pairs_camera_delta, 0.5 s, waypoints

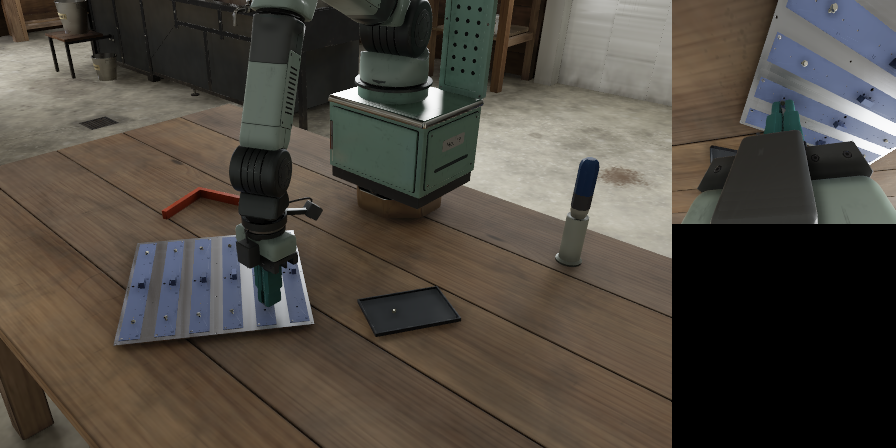R -110 117 977, 0 88 48, -71 -34 61, 6. Camera 609, 0 -88 -48

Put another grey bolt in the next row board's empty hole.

position x=-1 y=+6 z=+4 rotation rx=+0.1 ry=+0.0 rz=+0.0 grip=-6
